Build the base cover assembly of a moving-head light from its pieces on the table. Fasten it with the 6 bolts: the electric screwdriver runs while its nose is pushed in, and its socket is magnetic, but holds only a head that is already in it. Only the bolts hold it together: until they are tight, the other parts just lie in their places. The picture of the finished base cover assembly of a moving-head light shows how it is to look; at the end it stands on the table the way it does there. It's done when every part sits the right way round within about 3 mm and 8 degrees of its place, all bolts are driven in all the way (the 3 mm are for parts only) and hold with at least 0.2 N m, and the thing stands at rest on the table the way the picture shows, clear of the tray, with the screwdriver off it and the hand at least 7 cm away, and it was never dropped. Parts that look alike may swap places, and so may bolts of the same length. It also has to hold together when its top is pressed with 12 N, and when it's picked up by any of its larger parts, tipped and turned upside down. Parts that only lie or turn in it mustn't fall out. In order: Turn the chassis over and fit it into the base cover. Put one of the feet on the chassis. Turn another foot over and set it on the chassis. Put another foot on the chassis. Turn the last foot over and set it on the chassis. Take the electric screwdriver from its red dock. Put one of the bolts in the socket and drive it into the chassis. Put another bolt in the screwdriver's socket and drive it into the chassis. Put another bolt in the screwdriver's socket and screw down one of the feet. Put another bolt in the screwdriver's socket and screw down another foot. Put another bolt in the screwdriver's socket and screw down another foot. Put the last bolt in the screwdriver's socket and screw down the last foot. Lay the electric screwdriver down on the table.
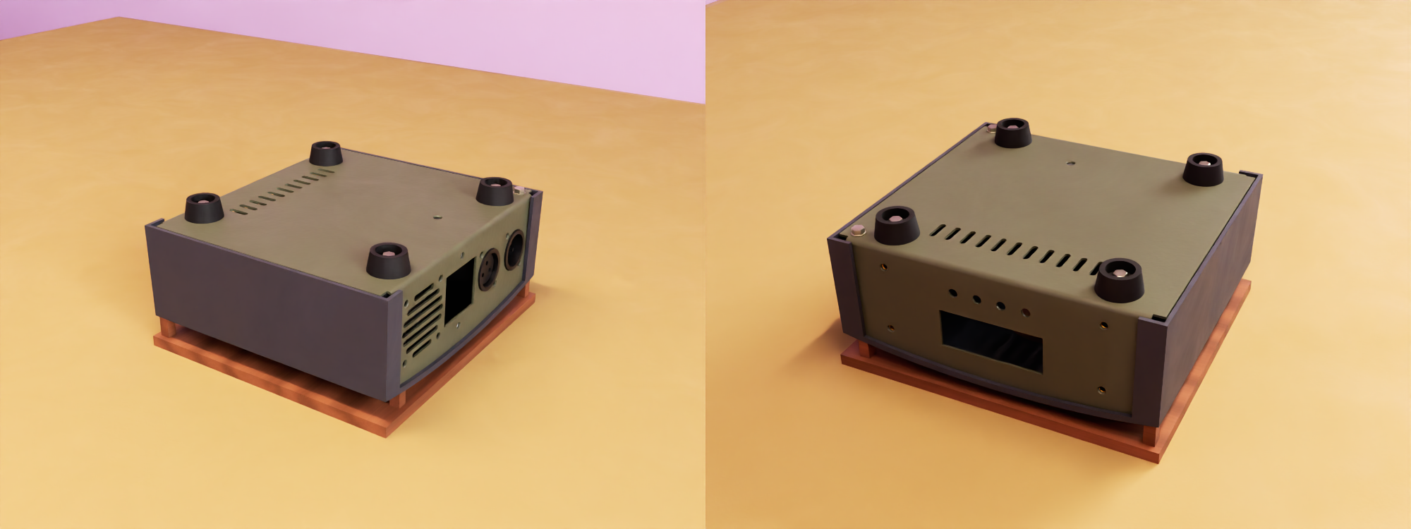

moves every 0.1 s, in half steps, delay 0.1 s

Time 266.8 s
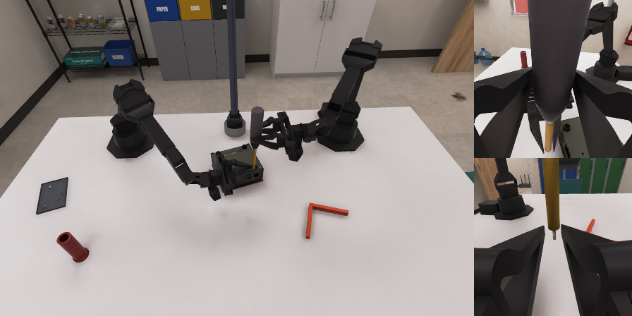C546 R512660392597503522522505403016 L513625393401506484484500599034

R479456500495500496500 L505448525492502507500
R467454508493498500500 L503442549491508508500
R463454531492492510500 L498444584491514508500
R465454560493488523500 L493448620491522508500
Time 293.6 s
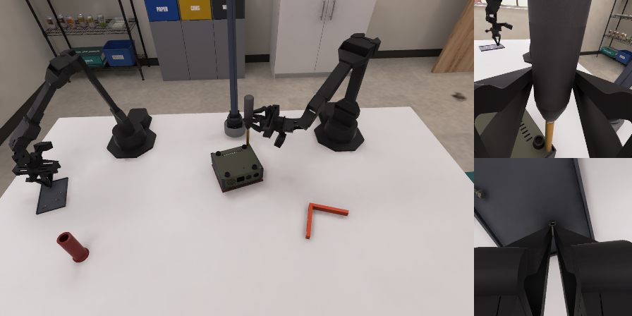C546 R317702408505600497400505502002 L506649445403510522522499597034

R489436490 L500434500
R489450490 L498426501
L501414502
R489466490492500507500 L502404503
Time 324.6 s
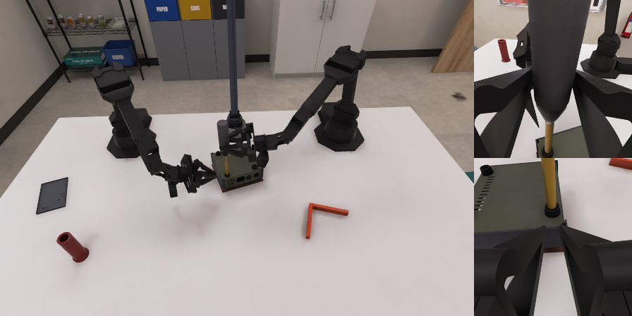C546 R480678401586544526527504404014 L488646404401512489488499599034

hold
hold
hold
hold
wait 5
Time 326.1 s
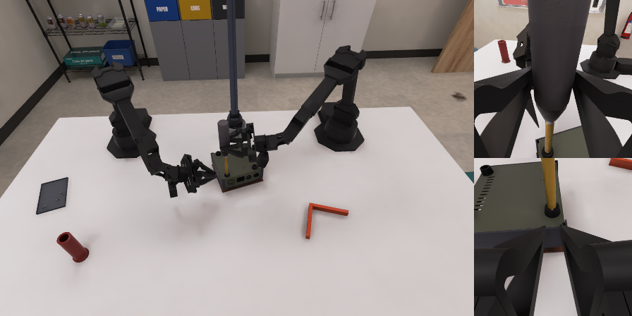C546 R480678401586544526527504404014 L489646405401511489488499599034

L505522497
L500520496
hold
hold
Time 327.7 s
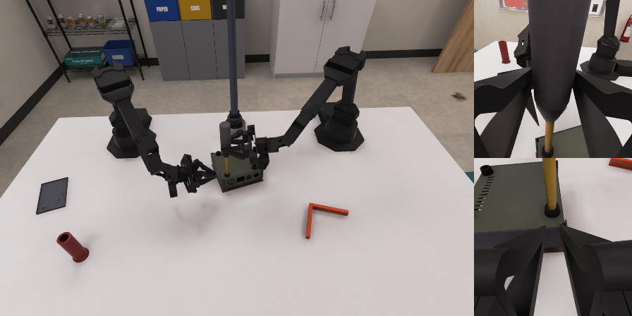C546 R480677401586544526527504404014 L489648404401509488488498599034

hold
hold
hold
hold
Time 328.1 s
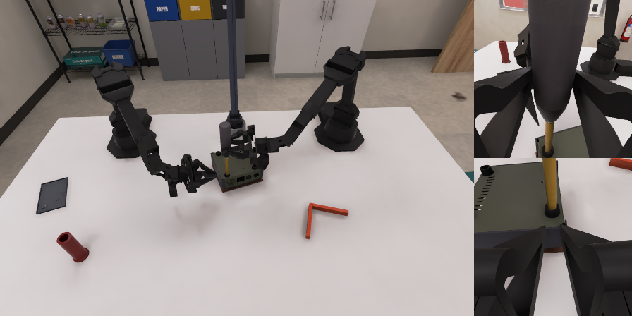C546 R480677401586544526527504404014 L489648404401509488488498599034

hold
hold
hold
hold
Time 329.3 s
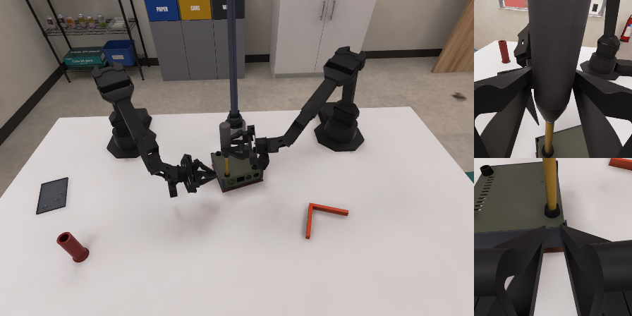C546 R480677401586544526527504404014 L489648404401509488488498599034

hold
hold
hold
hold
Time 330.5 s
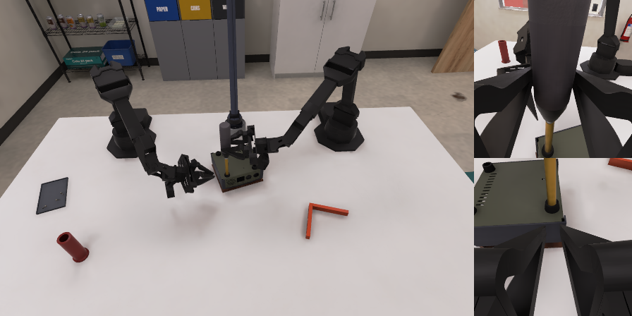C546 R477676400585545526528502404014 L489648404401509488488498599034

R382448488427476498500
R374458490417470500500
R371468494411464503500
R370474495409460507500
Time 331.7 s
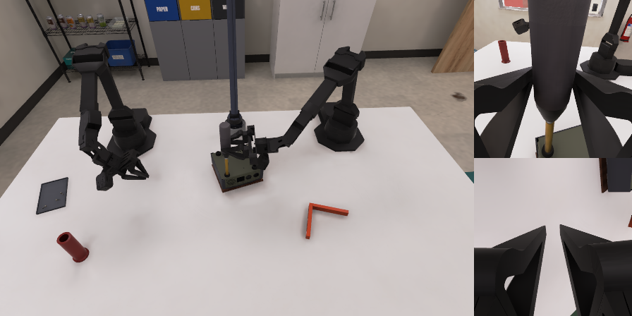C546 R419675396564577504577436497014 L489648404401509488488498599034

R354494492433434532500
R353496491439432534500
R351504487444430535500
R350510486449428536500
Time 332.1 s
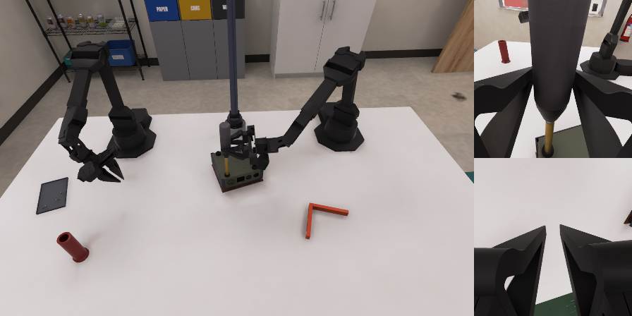C546 R397677395551586498577456545014 L489648404401509488488498599034

R349512484453426539500
R345516484458424539500
R343522485465424539500
R339526485472422539500
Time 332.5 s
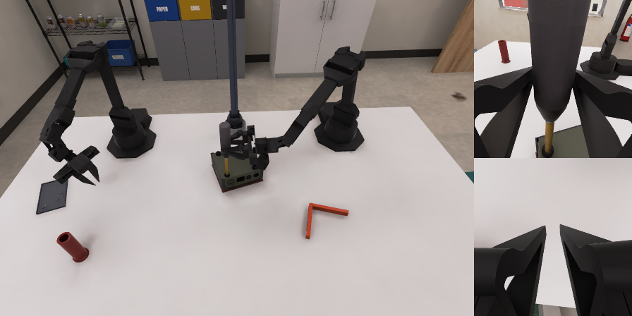C546 R375680393535593494556485582014 L489648404401509488488498599034

R339528485478420541500
R340530487484420540500
R345532489489422537500
R362532490493432532500
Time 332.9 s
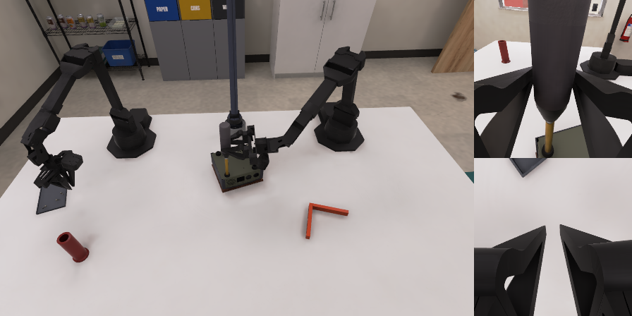C546 R351685392518598495515503599014 L489648404401509488488498599034

R391534492498448524500
R425534495500466516500
R460536498
R481534499499492505500
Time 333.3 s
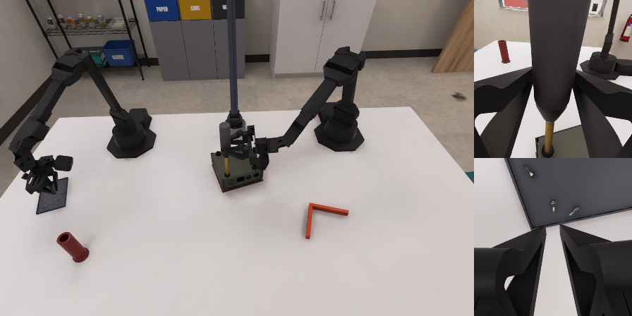C546 R336691392508600498487503599014 L489648404401509488488498599034

R492528498
R498522501
R498512501
hold
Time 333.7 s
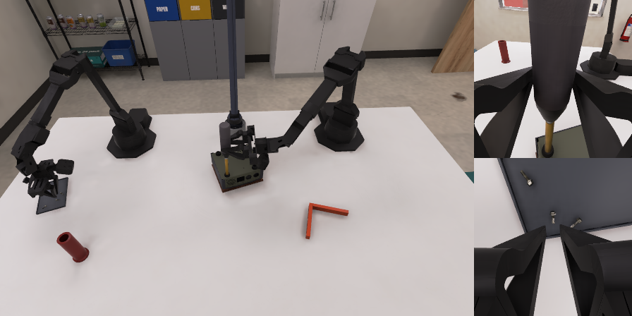C546 R335695392506600498485503599014 L489648404401509488488498599034

hold
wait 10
R497502499 L499500498497500499500
R497506499499500503500 L499484498497500502500
R496514500 L499460498494500506500
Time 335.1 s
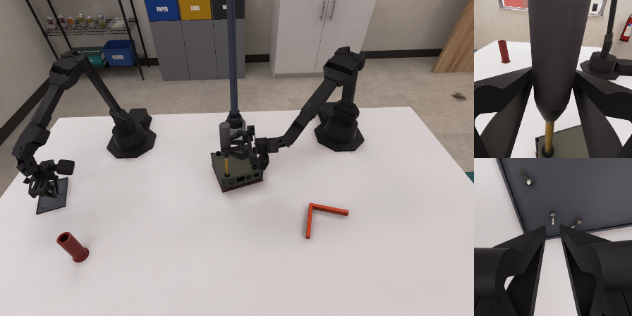C546 R335696392506600498485503599014 L489648404401509488488498599034

R496522500 L502430499491500512500
R496526500 L503410501487500514500
R496526500 L505402504
R496522500 L505394504
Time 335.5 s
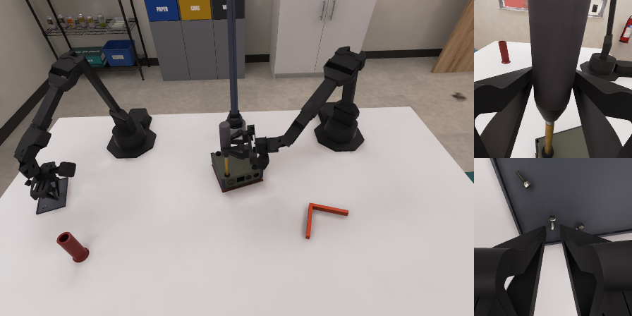C546 R334699392505600498485503599014 L489647404401509489488498599034

R496516500 L506380503
R497510499500500500497 L509370504488498516500
L509378504
L509394504
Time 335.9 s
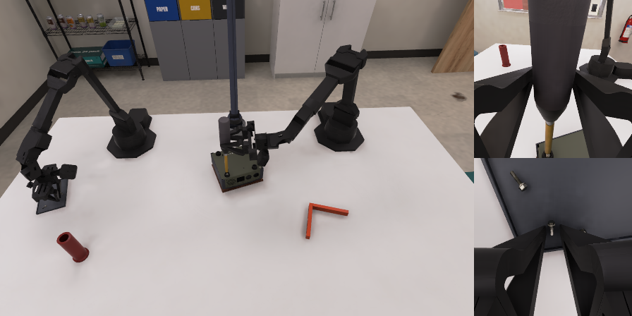C546 R334702392505600498485503599011 L489642404401508489488499599034

R497500499498500501497
hold
R499500498498500501497
hold
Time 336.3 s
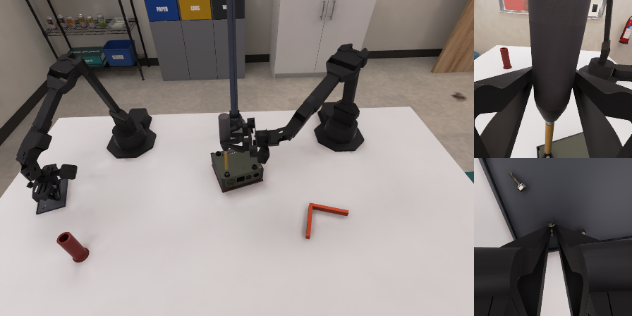C546 R334702393505600498485502599003 L489639404401508488488499599034

hold
hold
hold
R500500496498500501507
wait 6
L507422505
R500496496
R499476491497500502500
R502452487492502502500
R519434489492508498500
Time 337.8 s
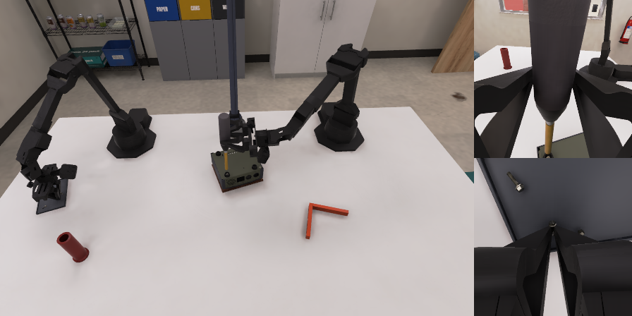C546 R334702393505600498485502599002 L489639404401508488488499599034

R542420489490518494500
R575418489489534485500
R605424490490548478500
R629432494493558469500
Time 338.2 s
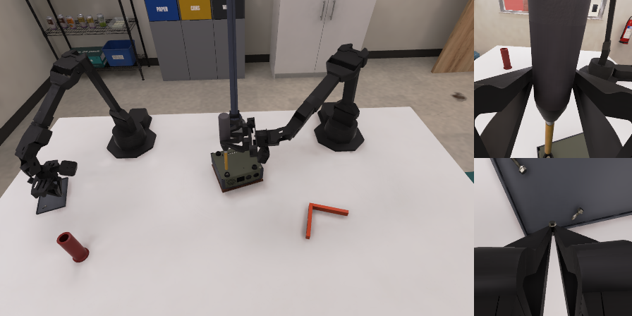C546 R339696393509600497493503600002 L489639404401508488488499599034

R643436495496562465500
R649438497501564462500
R651440497505564460500
R653442496511562459500
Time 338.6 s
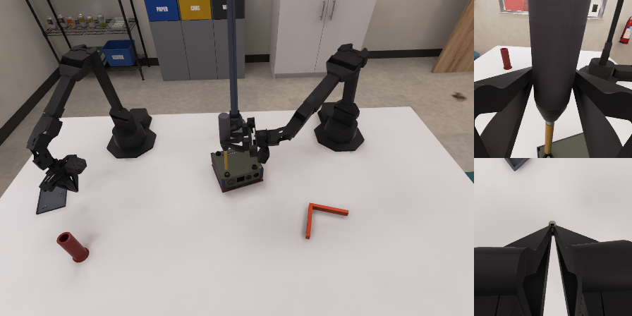C546 R359689392525597492527501596002 L489639404401508488488499599034

R655442495516560456500
R656442497520558456500
R657444499525558455500 L507424505
R656444501529556455500
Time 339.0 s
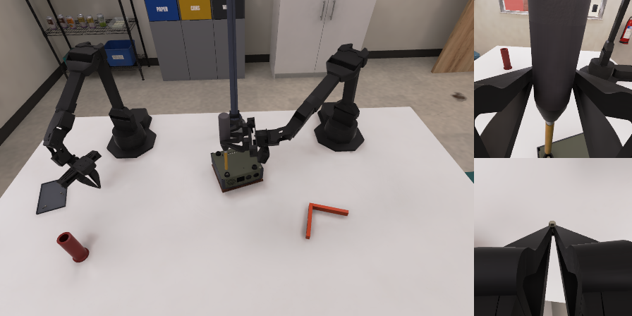C546 R382683392543590490557482580002 L489639404401508488488499599034

R654446502536554454500
R652450499541552455500
R652456495546550457500
R654462494551548456500
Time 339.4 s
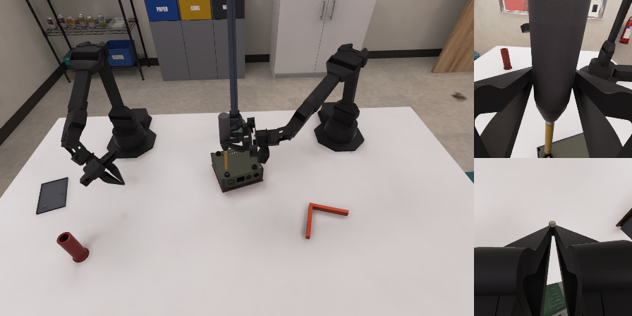C546 R405677392560580491571453552002 L489639404401508488488499599034

R654468494556546458500
R655468493559544458500
R658466493565540460500
R657466492567538461500
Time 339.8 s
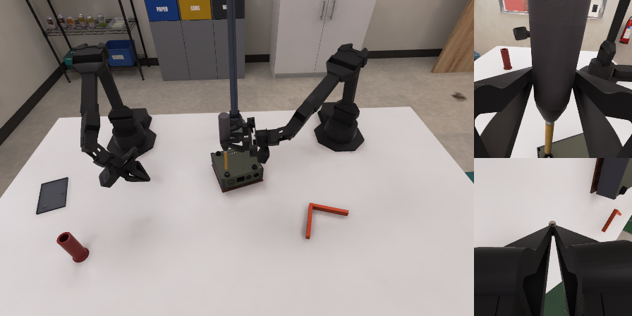C546 R427673392575567496566427515002 L489639404401508488488499599034

R654466491570534461500
R653466492574530464500
R652466495578526464500 L509422504
R654466498582522466500 L520410502
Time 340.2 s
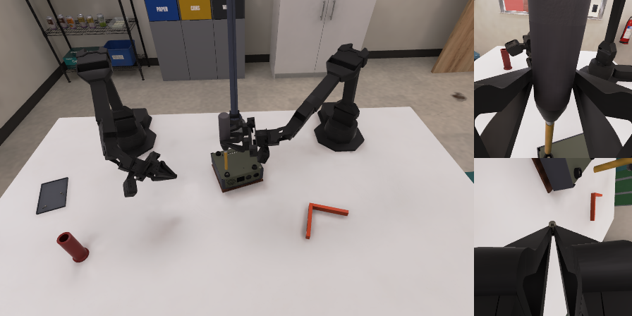C546 R451669392586551503549418472002 L489639404401508488488499599034

R655468500585520467500 L532392500489500513500
R655470500587516470500 L556364493487498514500
R654470498588512472500 L578342487
R652472499592508474500 L596330481486496515500
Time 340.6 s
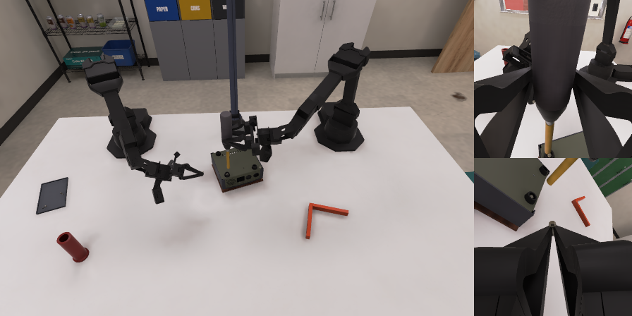C546 R473666392594533511531434431002 L492636403401508488488499599034

R651474500593504476500 L605330481485494514500
R644476501589500478500 L598350482
R634476503581496480500 L583378488484496509500
R610472503564494483500 L560416495488498507500
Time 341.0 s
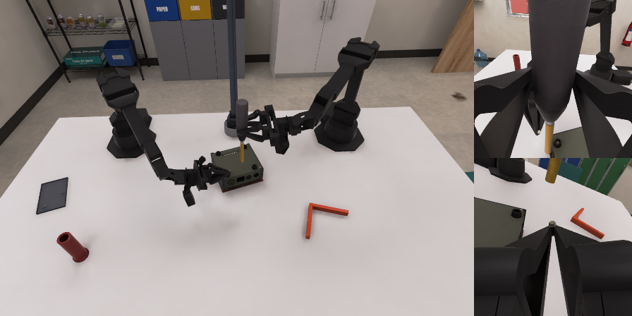C546 R495664391597515518522474406002 L505621399401507486485500599034

R584468504546494487500 L539448500
R553464504527498491500 L524466502494500506500
R533462501 L515478503497500506500
R520448502500500493500 L511482503499500505500
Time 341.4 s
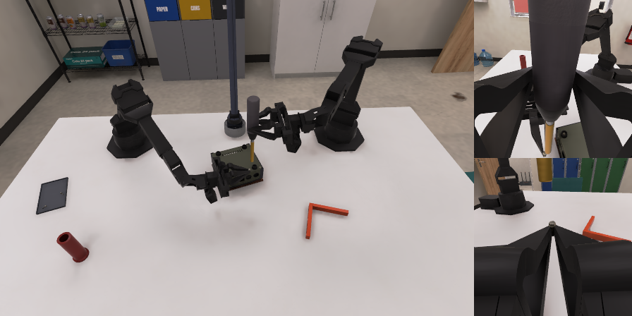C546 R510662392597503523523503403002 L511618396401507484485502599034

R512438500493500492500 L508482502
R506432503490500492500
R502428503
R502428503
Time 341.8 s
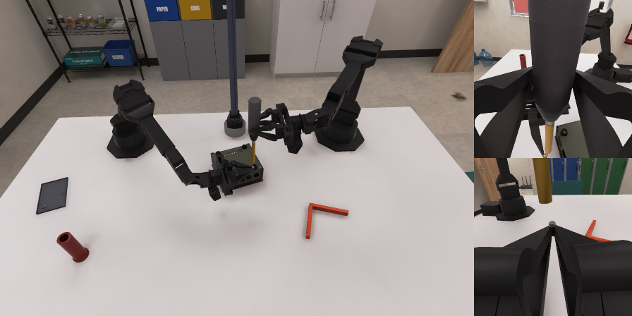C546 R512659392597502523523505403002 L512619396401507485485501599034

hold
hold
R500430504
hold
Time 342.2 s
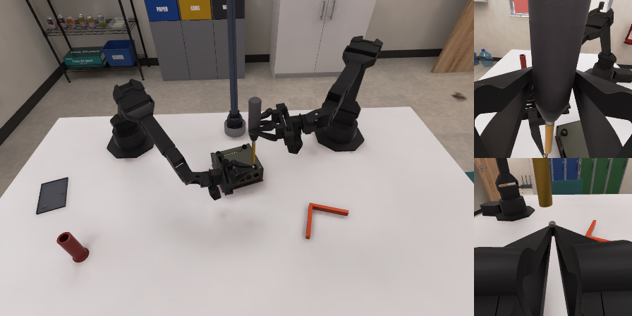C546 R512659392597502523523505403002 L512619396401507485485501599034

hold
hold
hold
hold
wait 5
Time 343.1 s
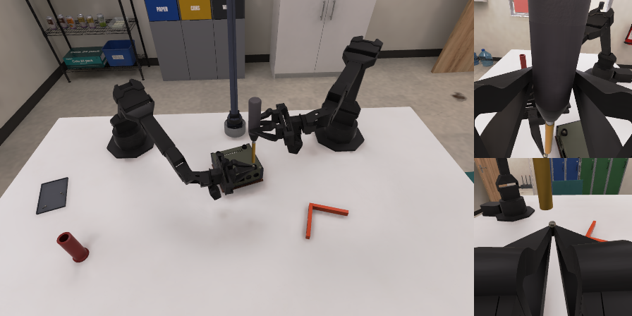C546 R512658392597502523523505403002 L512619396401507485485501599034

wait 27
L504478502
L504482502
L504490500
L505496497
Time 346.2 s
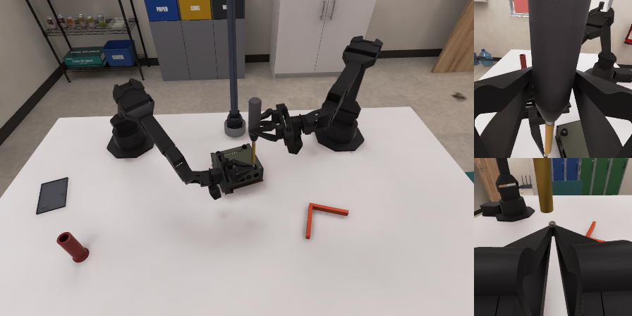C546 R512658392597502523523505403002 L512619395401507485485502599034

L506502494
hold
L505492497
hold
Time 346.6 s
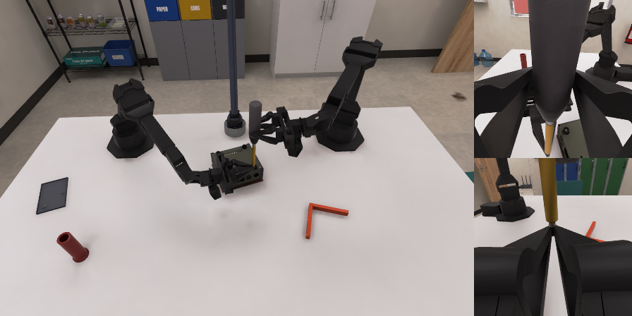C546 R512658392597502523523505403002 L512621395401507484485502599034

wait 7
L503480501
L502476499
L501472497
L501466497
L501464497
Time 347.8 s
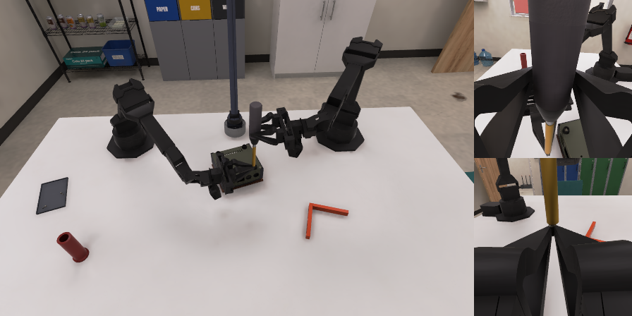C546 R512658392597502523523505403002 L512622394401507484484501599034

L501464497
hold
hold
hold
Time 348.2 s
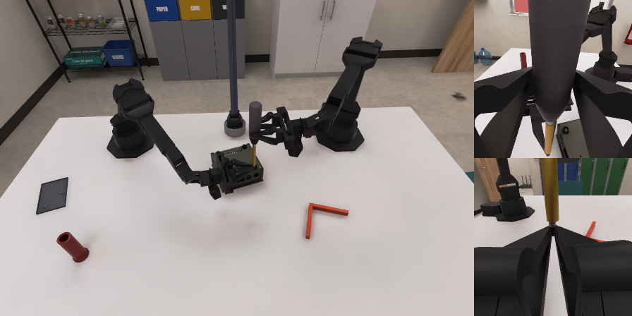C546 R512658392597502523523505403002 L512621394401507485485500599034

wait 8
L504468502
L503468505
L505476509
L503482510
L502482508
L504486507
L511510507
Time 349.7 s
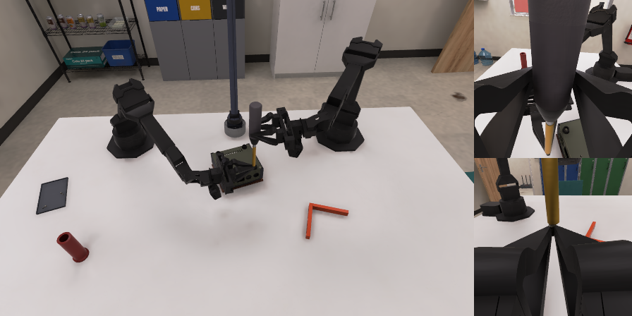C546 R512658393597502523523504403002 L512622394401507484484501599034

L516530507
L514528504
L506518499
L502508499
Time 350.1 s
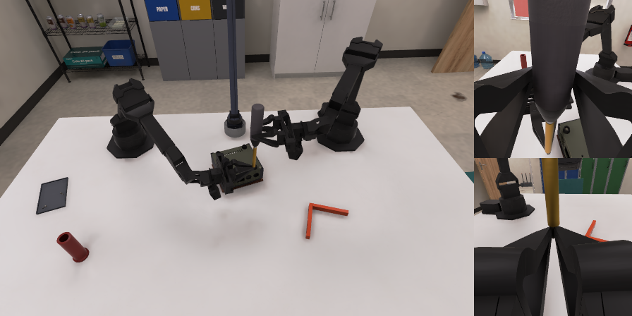C546 R512659393597504524524504403002 L513624395401504484484502599034

hold
L502508496
hold
hold
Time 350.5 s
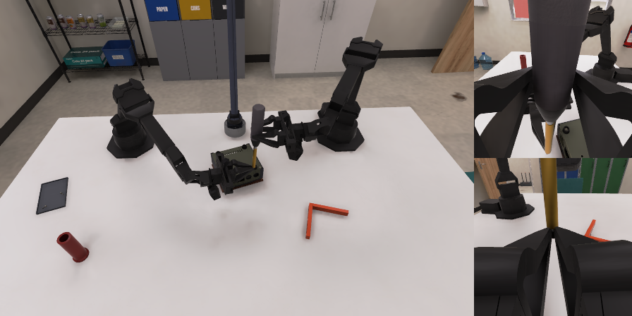C546 R512659392597504524523504403002 L514624395401504484484501599034

L500500496
L495480496
L492466498
L492464498
R498434501
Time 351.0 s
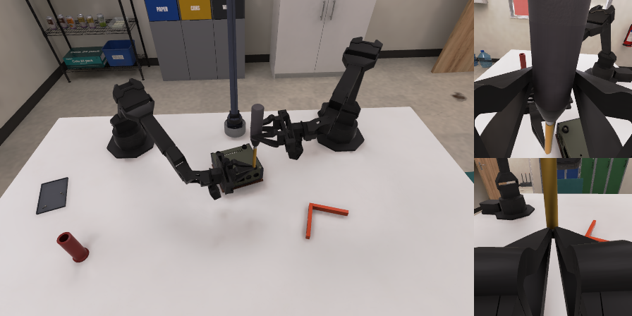C546 R512658393597503523523504403002 L513624394401506485485500599034

hold
hold
hold
hold
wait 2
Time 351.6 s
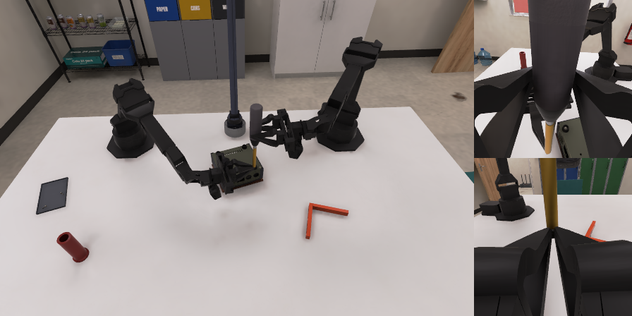C546 R512658393597503523523504403002 L513623394401507485485501599034

hold
hold
hold
hold
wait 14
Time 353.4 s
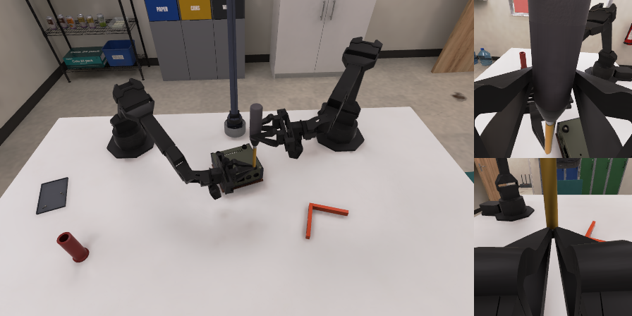C546 R512658392597503523523504403002 L513623394401507485485500599034

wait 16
R498440504494500490515
R498442504494500490512 L500472500
R498444504
R496450505493500492500 L499468503494500506500
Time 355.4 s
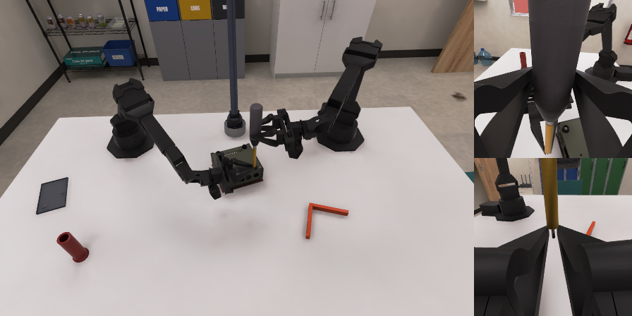C546 R512658392597502523523504403013 L513623394401507485485501599034

R493458504494500494500 L500462504
R484460505 L498450513491500508500
R471454503493498495500 L495434526489502509500
R451452512487494498500 L478432550490506511500
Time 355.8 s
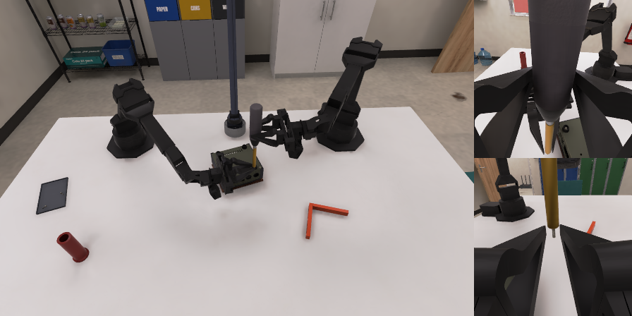C546 R512658393597503523523505403014 L513623394401507485485501599034

R433450528481488504500 L458438575492510510500
R416460554477478511500 L434458597495514507500
R405476579473470518500 L414490606499516503500
R399496596472464523500 L402504610501518502500
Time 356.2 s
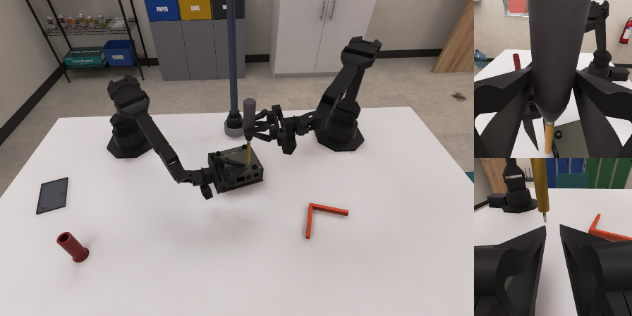C546 R504660395596509528528503404014 L506622401401507489489501599034

R398510603472460528500 L400504610501518502500
R399522605475458529500 L399512608501518502500
R400532602477458528500 L400516607499518503500
R407534591479460524500 L407516598499516503500
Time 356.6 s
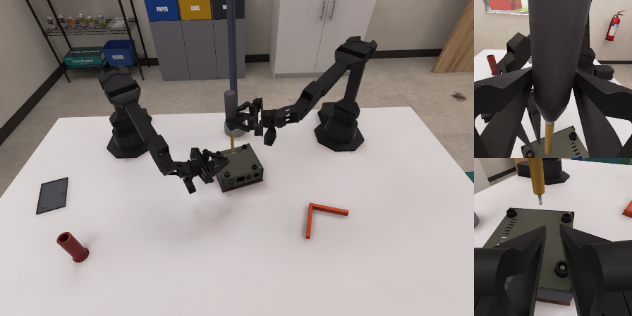C546 R489667410585527544546499411014 L491627417400509498498500600034

R418530578482466520500 L417516588499514503500
R437514555487474514500 L439520566499510503500
R460498535 L463522545499508503500
R478484518493492500500 L483516522
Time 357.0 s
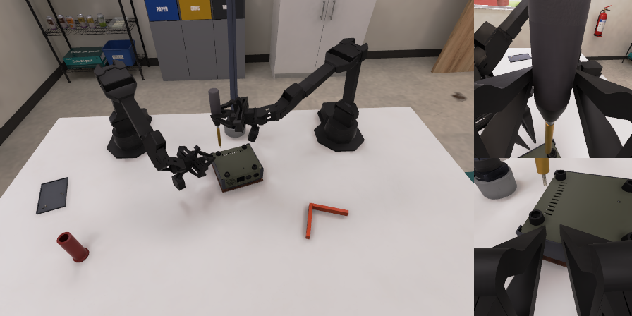C546 R476676423570542557562502422014 L479634431401511507507500600034

L493510508
L500504504
L500498504
hold
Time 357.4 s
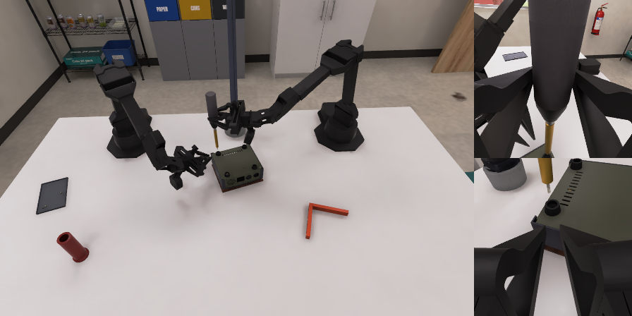C546 R474678425567544559565503424014 L476639433401512508508500600034

hold
hold
hold
R500468500
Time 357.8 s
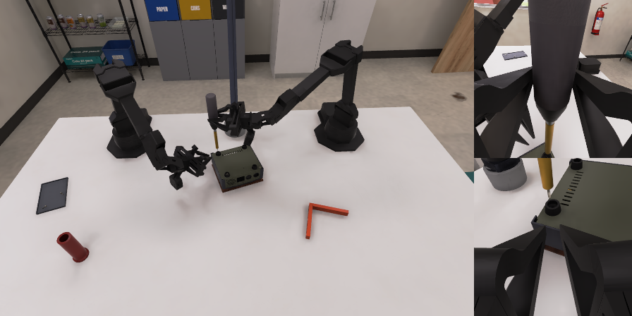C546 R474678425567544559565503424014 L476640433401512508508500600034

hold
hold
hold
hold
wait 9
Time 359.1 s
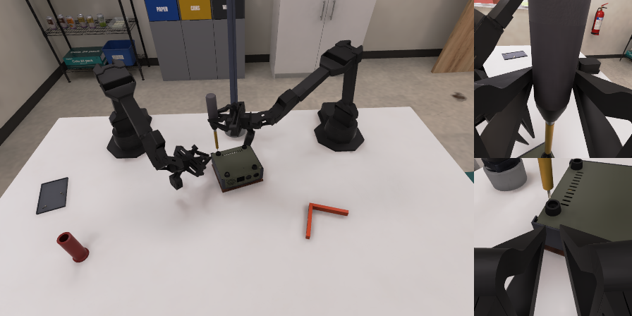C546 R474678425567544559565503424014 L476641433401512508508500600034

hold
hold
hold
hold
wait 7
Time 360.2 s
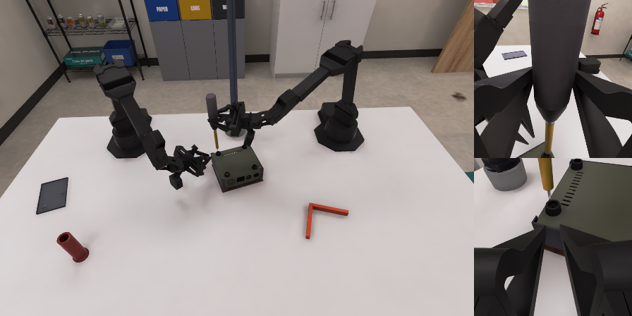C546 R474678425567544559565503424014 L476641433401512508508500600034

hold
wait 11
L501482502
L503488501
L503494498
